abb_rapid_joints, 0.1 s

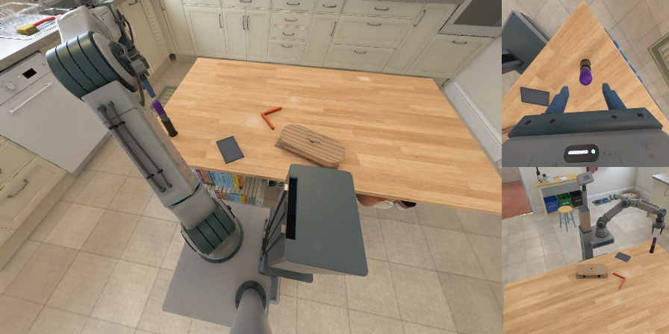R joints 38 37 -21 64 13 80 71, 454 -461 256, 0 -1 -100, 79 -61 0, 64. Torso joints 431. Base. Head -80 58. Camera -65 82 667, 9 -52 -85, -99 -17 0
MoveAbsJ [37.5,37.3,-21.5,64.5,12.6,80.4,70.5], vmax, fine, tool0;
g_MoveTo 64.4;
Set_torso [430.7];
Set_base [0.0,0.0,0.0];
Set_head [-80.1,58.1];

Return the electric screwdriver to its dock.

Stop;
